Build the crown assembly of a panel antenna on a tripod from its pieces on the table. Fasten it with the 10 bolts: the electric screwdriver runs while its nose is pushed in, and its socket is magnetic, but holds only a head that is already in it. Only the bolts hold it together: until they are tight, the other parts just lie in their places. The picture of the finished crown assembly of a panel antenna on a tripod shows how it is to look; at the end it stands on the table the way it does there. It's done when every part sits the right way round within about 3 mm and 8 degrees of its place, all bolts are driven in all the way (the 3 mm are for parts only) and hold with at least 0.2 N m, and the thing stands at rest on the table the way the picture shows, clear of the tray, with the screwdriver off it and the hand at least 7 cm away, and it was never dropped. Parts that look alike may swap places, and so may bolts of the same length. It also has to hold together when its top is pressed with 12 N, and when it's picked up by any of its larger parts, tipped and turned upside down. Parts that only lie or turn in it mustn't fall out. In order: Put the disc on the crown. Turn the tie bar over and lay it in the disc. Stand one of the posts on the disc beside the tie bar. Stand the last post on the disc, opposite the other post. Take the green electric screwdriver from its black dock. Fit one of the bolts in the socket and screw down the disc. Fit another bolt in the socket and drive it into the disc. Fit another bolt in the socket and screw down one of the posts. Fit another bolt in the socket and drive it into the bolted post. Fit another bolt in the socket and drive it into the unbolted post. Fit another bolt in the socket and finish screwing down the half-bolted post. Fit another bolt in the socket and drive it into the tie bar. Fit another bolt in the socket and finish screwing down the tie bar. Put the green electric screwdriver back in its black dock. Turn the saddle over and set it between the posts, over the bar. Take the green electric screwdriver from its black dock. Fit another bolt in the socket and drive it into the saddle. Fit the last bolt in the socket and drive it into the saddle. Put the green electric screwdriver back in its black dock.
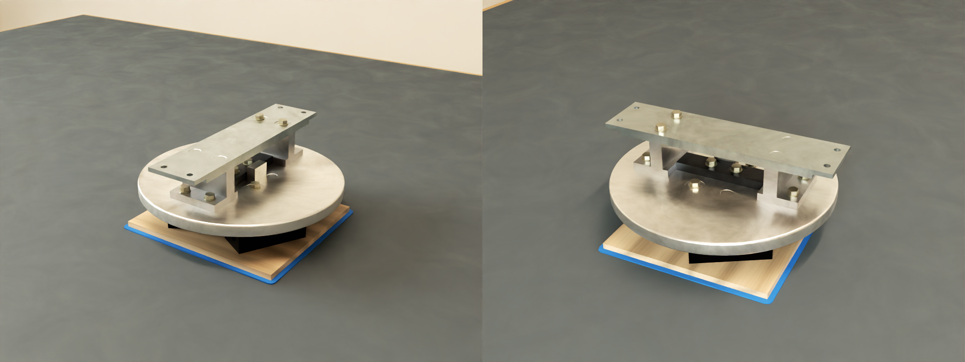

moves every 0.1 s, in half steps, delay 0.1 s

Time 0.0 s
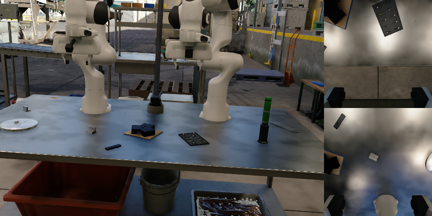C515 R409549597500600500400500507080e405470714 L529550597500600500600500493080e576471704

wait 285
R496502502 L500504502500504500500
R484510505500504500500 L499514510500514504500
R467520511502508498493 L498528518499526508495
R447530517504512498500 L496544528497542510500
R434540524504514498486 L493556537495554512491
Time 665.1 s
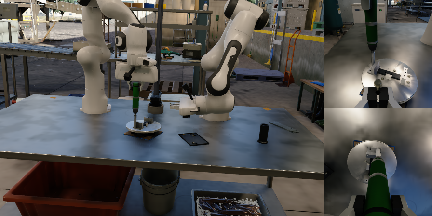C515 R471578612499600499405500533030e411472699 L512597614401510507507500600003e601487655

L500500500
L500500500
hold
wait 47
R500500500
R500490500
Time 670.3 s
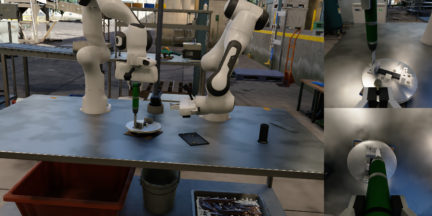C515 R471578612499600499405500533030e411472699 L512597614401511507507500600003e601488655

R504474502
R510456501
R528436500
R546428500
R564424502
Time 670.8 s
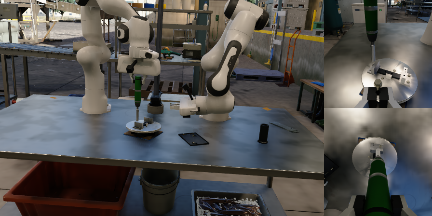C515 R475568613499600499406500533030e408472700 L512597614401511507507500600003e601488655

R570428502
R578436501
R582440499
R586442499
R588442498
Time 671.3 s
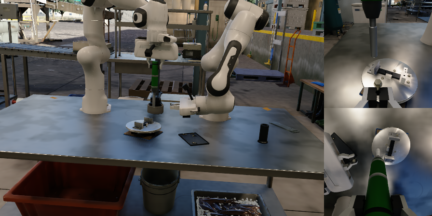C515 R495551613499600499406499533030e415473700 L512597614401511507507500600003e601488655

R582454501
R570470502e552514496
R544492500
R520510500
R502516498
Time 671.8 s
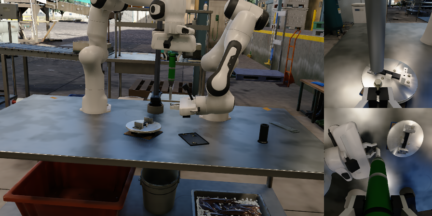C515 R512543613499600499405499533030e428476698 L512597614401511507507500600003e601488655

R498512502
hold
R500498500
hold
hold
hold
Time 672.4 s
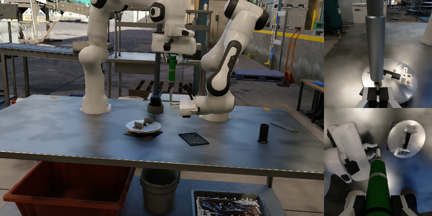C515 R512545613499600499405500533030e429476698 L512597614401511507507500600003e601488655

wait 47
R502500502
R502504502
R502506502
R502506500
R502506500
R500506500
R500508500 L500498500
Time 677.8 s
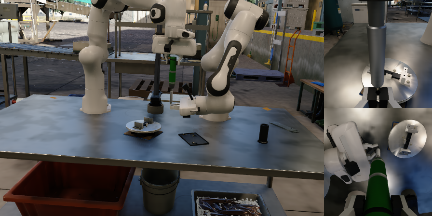C515 R513547613499600499405500533030e429476698 L512597614401511507507500600003e601488655

R498512500
R498514502
R498512502
R498514502
R498514502
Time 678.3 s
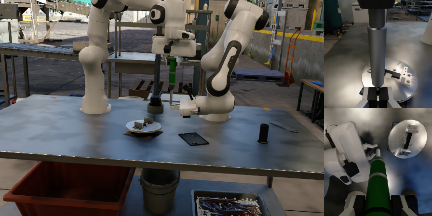C515 R513548613499600499405500533030e429476698 L512597614401511507507500600002e601488655

R500514502
R500512500
hold
R500510500
hold
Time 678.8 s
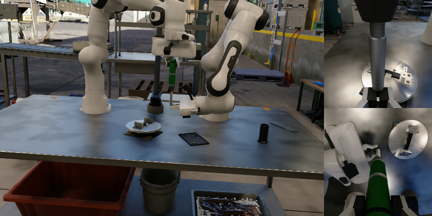C515 R513550613499600499405500533030e429476698 L512597614401511507507500600003e601488655

hold
R500504500
R500500502
R500498502
hold
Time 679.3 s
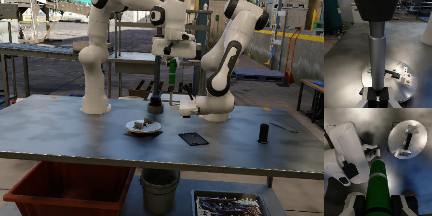C515 R513549613499600499405499533030e429476698 L512597614401511507508500600003e601488655

hold
hold
hold
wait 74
L500498500500500500514
L500498500500500500508
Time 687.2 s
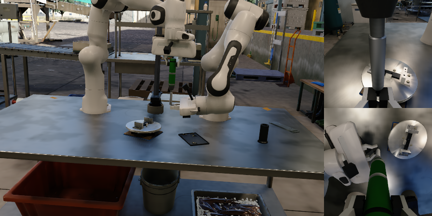C515 R513549613499600499406499533030e429476698 L512597614401511507507500600003e601488655

hold
hold
R502498500
L500502500
R496498500 L502500500500500500497
